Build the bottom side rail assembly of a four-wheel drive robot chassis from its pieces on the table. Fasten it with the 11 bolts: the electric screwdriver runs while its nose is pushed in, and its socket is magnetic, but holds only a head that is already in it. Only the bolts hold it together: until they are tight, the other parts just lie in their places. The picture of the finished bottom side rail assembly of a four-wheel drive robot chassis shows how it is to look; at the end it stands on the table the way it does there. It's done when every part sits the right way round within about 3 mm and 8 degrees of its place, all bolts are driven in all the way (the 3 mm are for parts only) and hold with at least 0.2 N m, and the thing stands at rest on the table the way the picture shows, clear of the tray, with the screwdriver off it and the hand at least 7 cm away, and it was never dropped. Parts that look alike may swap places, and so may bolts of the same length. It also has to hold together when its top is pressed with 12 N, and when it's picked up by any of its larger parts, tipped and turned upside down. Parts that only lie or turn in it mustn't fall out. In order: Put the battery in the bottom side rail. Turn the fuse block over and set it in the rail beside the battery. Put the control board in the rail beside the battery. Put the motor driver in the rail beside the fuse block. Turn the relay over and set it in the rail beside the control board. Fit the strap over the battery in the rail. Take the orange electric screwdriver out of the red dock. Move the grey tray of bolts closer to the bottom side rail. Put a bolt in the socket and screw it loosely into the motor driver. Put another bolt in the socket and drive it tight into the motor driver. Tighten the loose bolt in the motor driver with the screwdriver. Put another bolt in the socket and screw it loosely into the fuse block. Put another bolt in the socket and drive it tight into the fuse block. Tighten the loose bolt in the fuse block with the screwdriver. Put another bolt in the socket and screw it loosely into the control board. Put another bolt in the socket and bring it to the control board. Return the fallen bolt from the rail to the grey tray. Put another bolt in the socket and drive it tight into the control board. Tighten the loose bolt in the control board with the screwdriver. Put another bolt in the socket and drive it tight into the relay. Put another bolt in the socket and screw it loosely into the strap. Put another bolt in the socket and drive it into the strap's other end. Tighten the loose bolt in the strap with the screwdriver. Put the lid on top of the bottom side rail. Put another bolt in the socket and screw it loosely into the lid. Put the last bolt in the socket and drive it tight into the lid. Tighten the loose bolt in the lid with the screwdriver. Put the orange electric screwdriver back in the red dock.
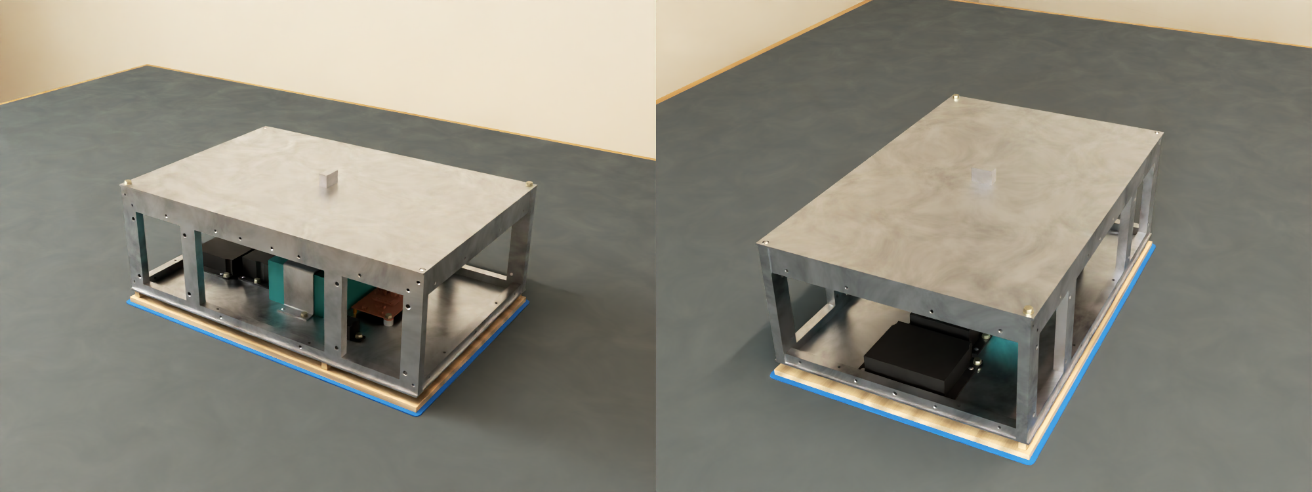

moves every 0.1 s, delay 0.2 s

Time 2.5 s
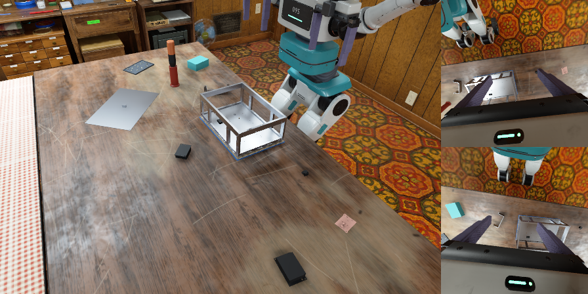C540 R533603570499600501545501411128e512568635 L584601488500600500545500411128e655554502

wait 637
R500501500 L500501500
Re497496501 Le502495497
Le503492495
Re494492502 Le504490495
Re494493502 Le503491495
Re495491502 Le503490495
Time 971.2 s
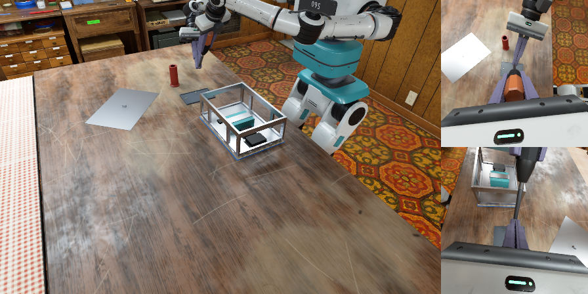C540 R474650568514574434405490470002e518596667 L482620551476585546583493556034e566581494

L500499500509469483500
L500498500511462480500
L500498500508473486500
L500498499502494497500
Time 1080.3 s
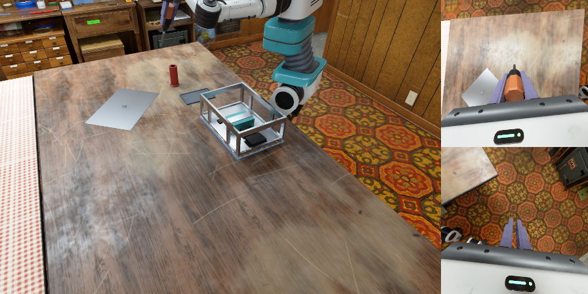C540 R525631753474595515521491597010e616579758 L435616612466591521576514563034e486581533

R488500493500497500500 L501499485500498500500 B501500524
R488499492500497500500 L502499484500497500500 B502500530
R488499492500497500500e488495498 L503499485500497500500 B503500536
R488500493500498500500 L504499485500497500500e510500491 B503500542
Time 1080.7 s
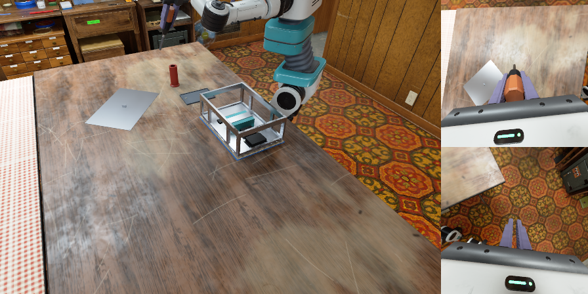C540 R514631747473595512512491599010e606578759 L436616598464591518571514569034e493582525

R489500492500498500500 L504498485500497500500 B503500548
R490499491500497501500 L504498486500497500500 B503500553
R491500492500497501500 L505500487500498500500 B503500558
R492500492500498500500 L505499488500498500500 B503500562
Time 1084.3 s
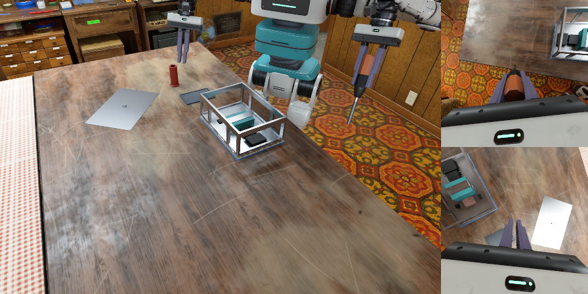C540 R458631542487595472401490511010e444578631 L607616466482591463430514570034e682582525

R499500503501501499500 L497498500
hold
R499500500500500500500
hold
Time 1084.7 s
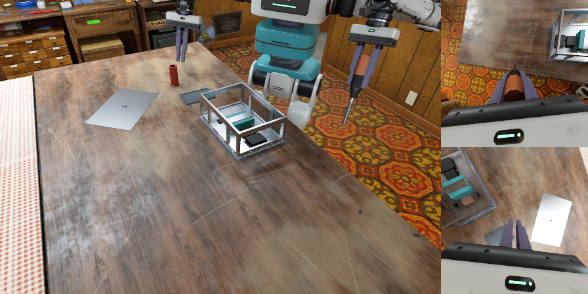C540 R457631544488595473401491513010e444579634 L605616465482592464431514571034e679582523

hold
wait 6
R497501501
R493503502500500500503
R484507503499501499500
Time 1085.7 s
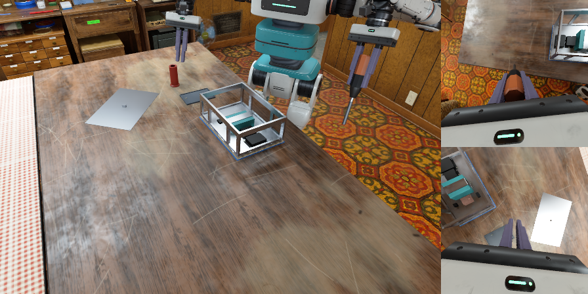C540 R456631544487595473401491513010e444579634 L605616466482591464431514571034e679582523

R475511504499501499509
R467516505499501499500
R461520506498502498510
R457522507498502498500
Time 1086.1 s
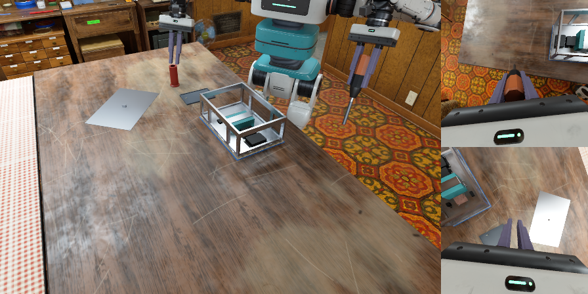C540 R448635545488595472401492514019e444580637 L605616466482591464431514571034e679582523

R455521508498502499505
R455521509498502499500
R457520509498502499504
R457520508498502499500
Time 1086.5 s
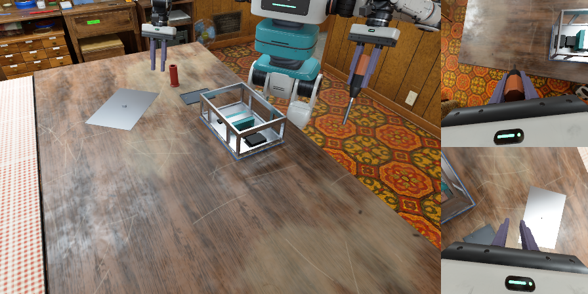C540 R427646549491595470402496517030e444585644 L605616466482591464431514571034e679582523

R457520507498502499500
R457521507498502499500
R458521507498502499500e499503491
R461519507498503499500
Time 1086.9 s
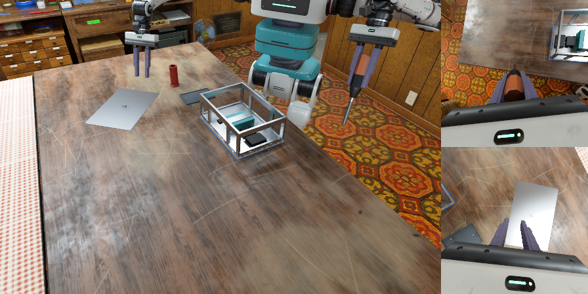C540 R408655552492594468402499520034e444588643 L605616466482591464431514571034e679582523

R465515506
R473512505499501500500
R483508502499501500500
R491504501
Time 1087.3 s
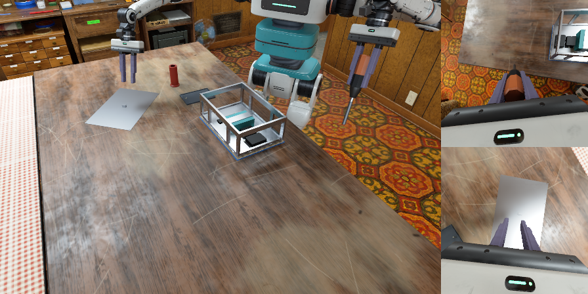C540 R393662555493594466403501523034e444590638 L605616466482591464431514571034e680581523

R497501501
hold
hold
hold
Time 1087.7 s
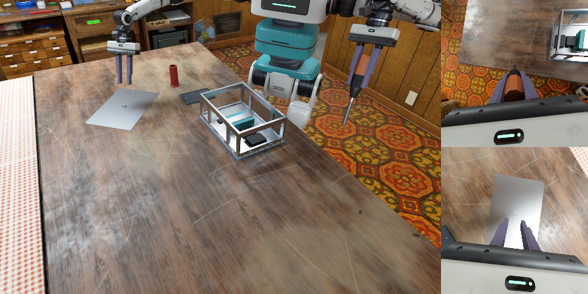C540 R391663555493594466403501523034e444590636 L605616466482591464431514571034e680581523

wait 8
R499503499
R498508497
R497516494
R496523492
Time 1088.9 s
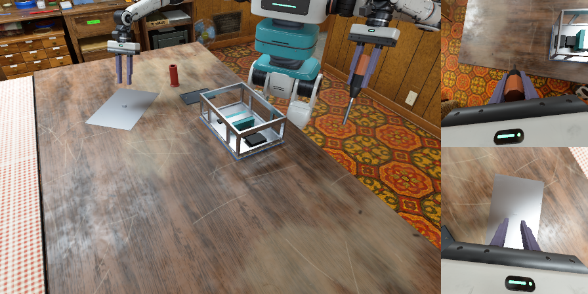C540 R391663555493594466403501523034e444591636 L605616466482591464431514571034e679581523

R496529490
R497531489
R497528490
R497523491
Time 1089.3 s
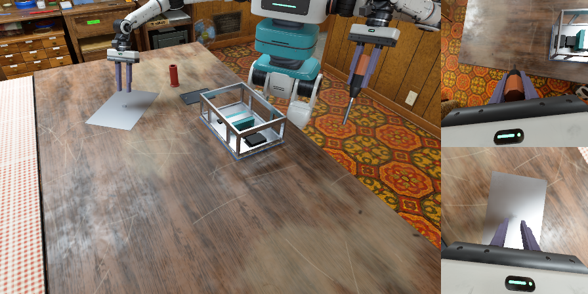C540 R390673552493594466403501523034e445595630 L605616466482591464431514571034e680581523

R498517493
R499512495
R498508497
R499506498
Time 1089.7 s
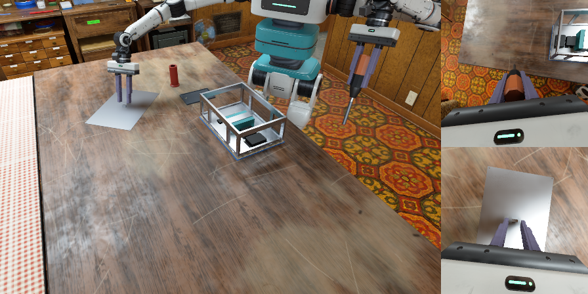C540 R389683548493594466403501523034e447600621 L605616466482591464431514571034e680581523

R500504498
hold
hold
R500500500500500500466
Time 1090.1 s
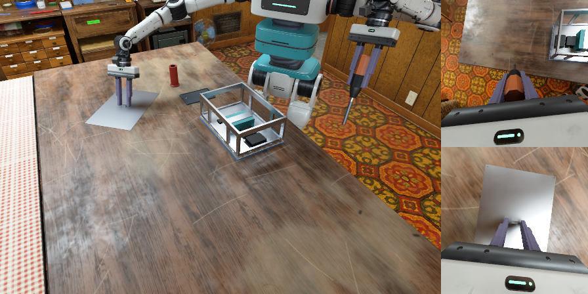C540 R388686547493594466403501523034e448602618 L605616466482591464431514571034e679581523

hold
hold
hold
hold
hold
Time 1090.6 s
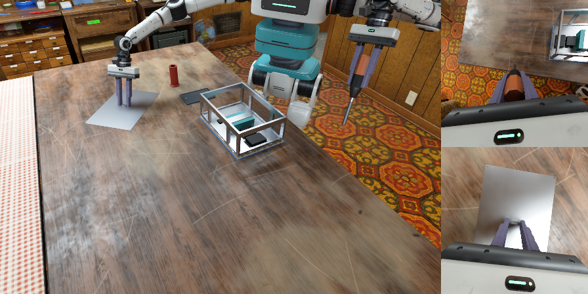C540 R388686547493594466403501523018e448602618 L605616466482591464431514571034e679581523

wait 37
R500499500
R500494500
R500486499
R499474499
R499463501
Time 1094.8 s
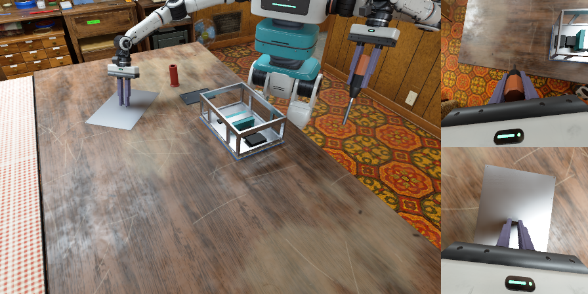C540 R388684546493594466403501523018e448601619 L605616465482592464431514571034e680581523

R501454500
R505451499
R515455496500497500500
R526463493500495500500
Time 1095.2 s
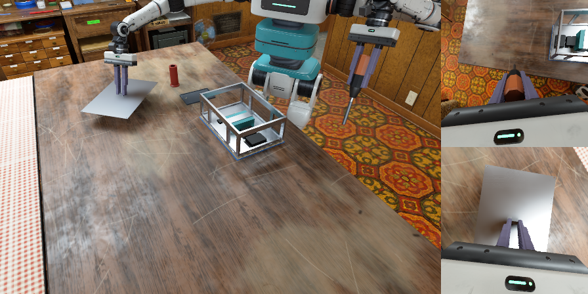C540 R389666546492594466403501524018e445593624 L605616466482591464431514571034e679581523

R536476489500494499500
R543487486500493499500e499491509
R547494485500492500500 Le500501500
R549497486500491500500e499496504
